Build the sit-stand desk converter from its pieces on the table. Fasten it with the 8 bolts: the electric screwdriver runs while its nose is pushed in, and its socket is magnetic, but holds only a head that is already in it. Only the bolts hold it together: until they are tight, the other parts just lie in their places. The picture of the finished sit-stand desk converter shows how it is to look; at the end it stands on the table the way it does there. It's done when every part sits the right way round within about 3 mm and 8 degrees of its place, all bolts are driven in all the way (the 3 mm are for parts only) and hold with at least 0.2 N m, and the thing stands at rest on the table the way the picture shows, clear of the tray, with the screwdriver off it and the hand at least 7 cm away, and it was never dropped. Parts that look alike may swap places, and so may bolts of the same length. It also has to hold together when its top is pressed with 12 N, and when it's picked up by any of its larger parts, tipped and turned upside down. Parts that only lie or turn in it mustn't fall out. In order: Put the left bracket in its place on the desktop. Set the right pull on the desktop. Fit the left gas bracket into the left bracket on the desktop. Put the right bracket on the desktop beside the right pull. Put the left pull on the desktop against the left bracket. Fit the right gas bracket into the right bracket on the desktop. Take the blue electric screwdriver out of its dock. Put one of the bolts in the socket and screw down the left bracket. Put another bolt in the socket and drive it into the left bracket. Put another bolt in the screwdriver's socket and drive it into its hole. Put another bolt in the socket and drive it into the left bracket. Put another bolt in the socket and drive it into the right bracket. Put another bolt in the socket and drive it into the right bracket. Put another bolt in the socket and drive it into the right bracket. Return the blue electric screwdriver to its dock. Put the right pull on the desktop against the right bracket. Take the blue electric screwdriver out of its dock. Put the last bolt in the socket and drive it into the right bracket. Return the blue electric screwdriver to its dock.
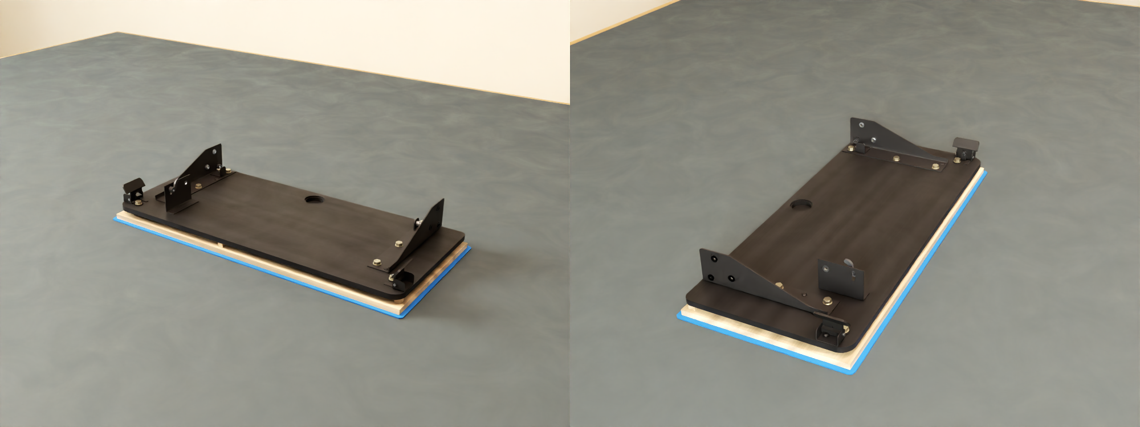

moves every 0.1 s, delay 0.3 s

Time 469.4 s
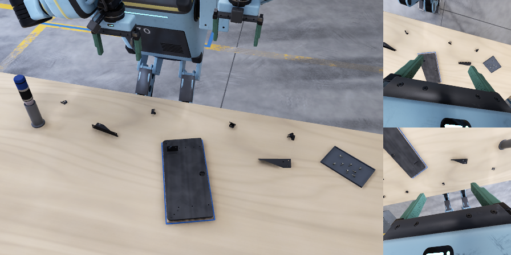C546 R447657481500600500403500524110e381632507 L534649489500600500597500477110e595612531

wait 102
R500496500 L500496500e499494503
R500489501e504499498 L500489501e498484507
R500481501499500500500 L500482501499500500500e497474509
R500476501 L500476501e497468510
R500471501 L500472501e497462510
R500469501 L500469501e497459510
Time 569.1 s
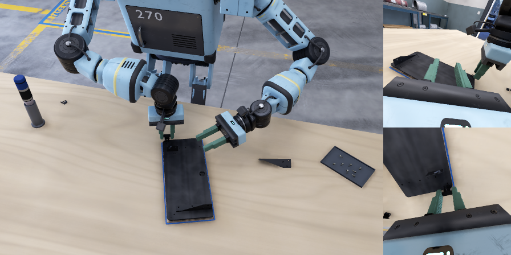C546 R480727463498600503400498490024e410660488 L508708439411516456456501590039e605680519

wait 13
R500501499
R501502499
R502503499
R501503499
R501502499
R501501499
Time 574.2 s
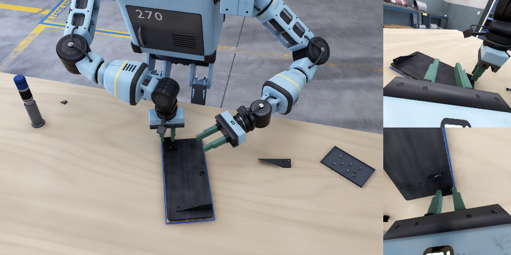C546 R480729462498600504400498490024e412661489 L508708440411516456456501590039e605680520

R501502501
R500502501
hold
R500502499
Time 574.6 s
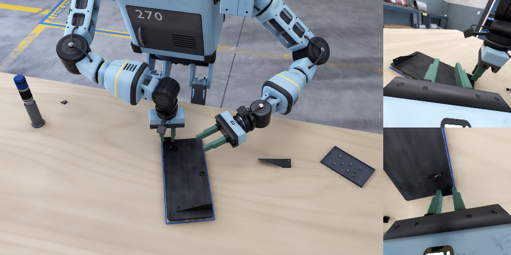C546 R480730462497600503400498491024e412661489 L508708439411516456456501590039e605680519

hold
hold
hold
hold
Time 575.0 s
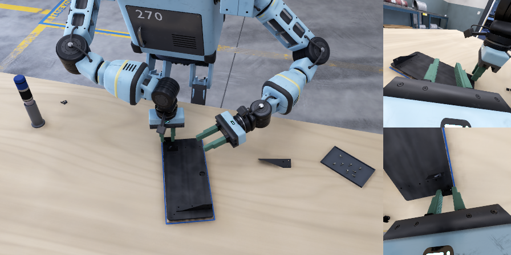C546 R480730462498600503400498491024e411661489 L508708439411516456456501590039e605680520

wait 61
R500502499500500500515
R500502499500500500509
hold
hold
L500499500
R500498501 L500496501
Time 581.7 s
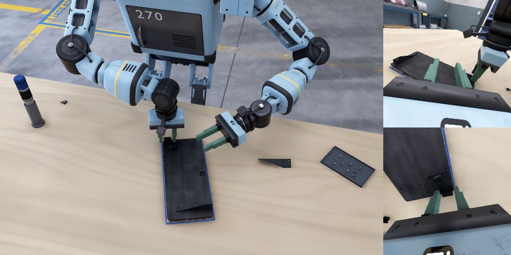C546 R480730461498600503400498491033e411661489 L508709439411516456456501590039e605680520

R500496500 L500491501
R500494500 L501486501
R500490500 L501485501
R499484500 L500488501
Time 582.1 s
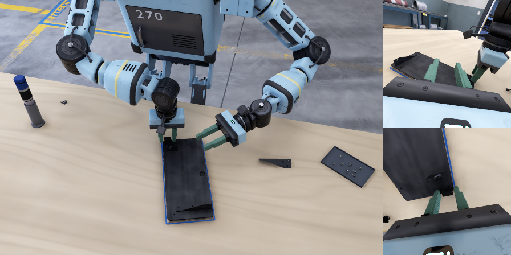C546 R480729461498600503400498491033e411660489 L508706440411516456456501590039e606679519

R499480499 L500492501
R500480499
R501482500 L500499500
R501486500
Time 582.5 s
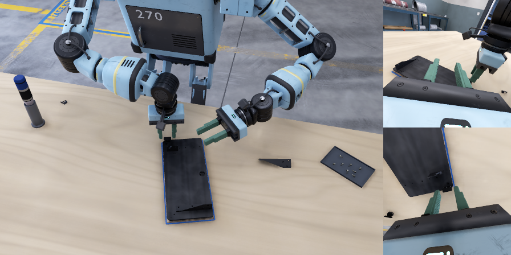C546 R480723461498600503400498491033e410657487 L508701440411516456456501590039e609675518

R500491500
R500496500
R500499500
hold
